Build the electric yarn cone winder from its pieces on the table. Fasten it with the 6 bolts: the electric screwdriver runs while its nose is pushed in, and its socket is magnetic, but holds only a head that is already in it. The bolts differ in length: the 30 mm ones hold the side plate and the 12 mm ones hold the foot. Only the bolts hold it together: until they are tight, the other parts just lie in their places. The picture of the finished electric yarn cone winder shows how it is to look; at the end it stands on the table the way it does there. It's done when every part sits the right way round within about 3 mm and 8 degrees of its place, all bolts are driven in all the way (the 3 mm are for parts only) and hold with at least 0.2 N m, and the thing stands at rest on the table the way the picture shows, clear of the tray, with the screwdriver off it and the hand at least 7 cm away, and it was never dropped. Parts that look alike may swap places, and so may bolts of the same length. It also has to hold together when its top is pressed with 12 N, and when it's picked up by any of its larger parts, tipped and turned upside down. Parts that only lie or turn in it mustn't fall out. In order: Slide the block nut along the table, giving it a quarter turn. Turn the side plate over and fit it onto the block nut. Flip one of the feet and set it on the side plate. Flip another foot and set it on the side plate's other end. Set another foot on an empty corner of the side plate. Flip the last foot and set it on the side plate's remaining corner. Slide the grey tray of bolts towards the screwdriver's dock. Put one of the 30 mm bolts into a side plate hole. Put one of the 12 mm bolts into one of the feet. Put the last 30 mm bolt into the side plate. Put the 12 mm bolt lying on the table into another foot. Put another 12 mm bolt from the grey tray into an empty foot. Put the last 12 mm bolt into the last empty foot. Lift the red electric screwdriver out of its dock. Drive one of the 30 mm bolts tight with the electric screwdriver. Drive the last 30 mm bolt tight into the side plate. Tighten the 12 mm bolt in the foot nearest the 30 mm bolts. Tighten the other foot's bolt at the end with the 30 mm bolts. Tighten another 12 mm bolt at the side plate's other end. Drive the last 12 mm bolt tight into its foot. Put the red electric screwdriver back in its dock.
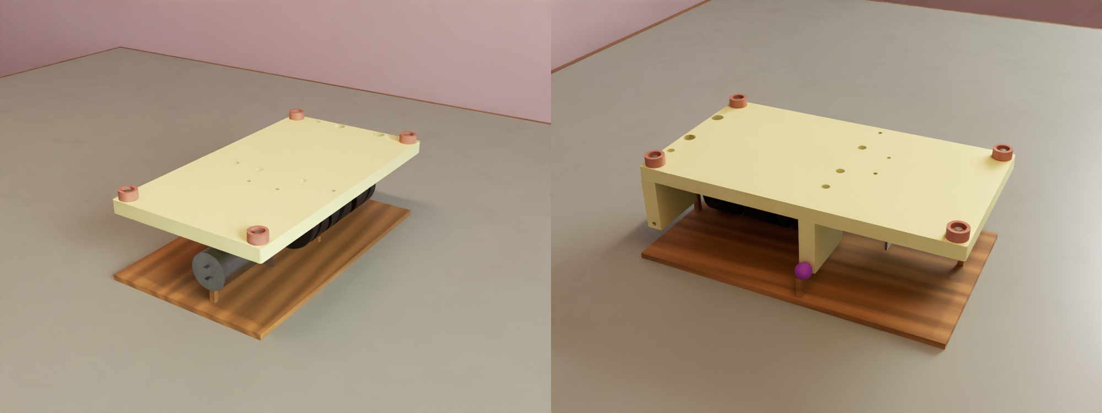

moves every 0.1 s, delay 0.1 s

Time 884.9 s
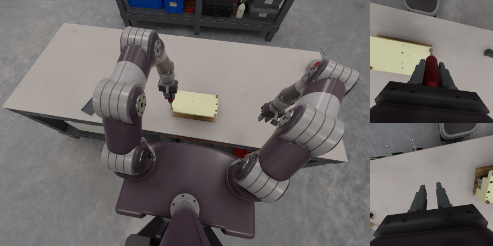C566 R612697340499600499401499516027e593579312 L480689372499600498401500516033e473574335

hold
hold
L499502498
hold
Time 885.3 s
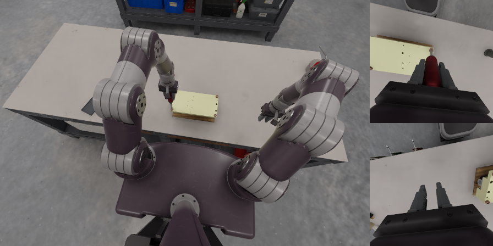C566 R612697340499600499401499516027e592579312 L480690372500600498401500516034e473574335

hold
hold
L500502499
hold
hold
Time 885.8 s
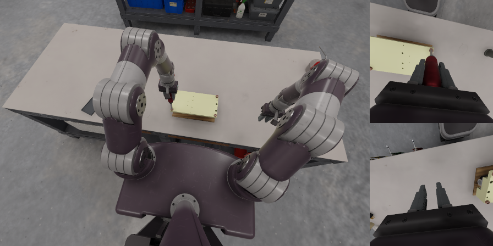C566 R612697340499600499401499516027e592579312 L480690372500600498401500516034e473574335

L499502499
hold
hold
hold
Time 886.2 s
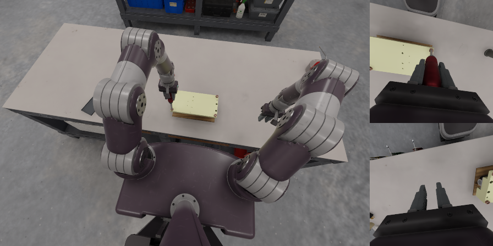C566 R612697340499600499401499516027e592579312 L480690372500600498401500516034e473574336

hold
hold
L499502499
hold
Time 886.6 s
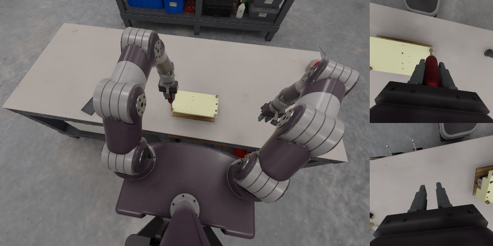C566 R612697340499600499401499516027e592579312 L480690372500600498401500516034e473574336

hold
hold
hold
hold
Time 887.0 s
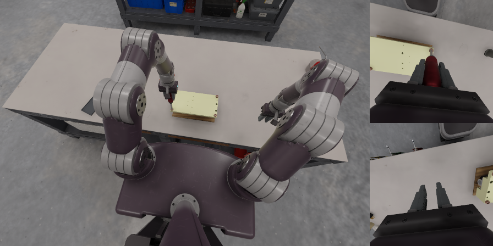C566 R612697340499600499401499516027e592579312 L480690372500600498401500516034e472574336

hold
hold
hold
L500500499
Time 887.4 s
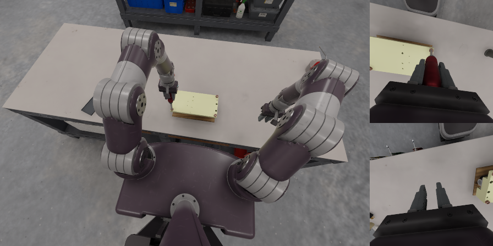C566 R612697340499600499401499516027e592579312 L480690372500600498401500516034e473574336

L500499499
L500499500
L499499500
L498499499
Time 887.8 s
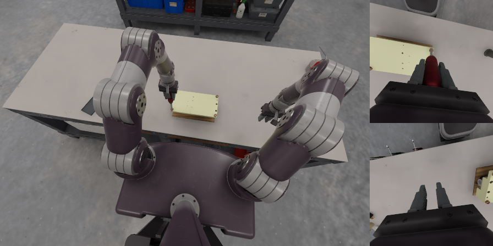C566 R612697340499600499401499516027e592579312 L480690372500600497401500516034e473574335

L498499498
L501499498
L501498499
L499498500
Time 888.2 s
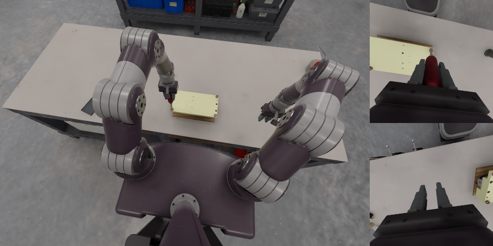C566 R612697340499600499401499516027e593579311 L481690372500600498401500516034e473574335

hold
L499499499
hold
hold
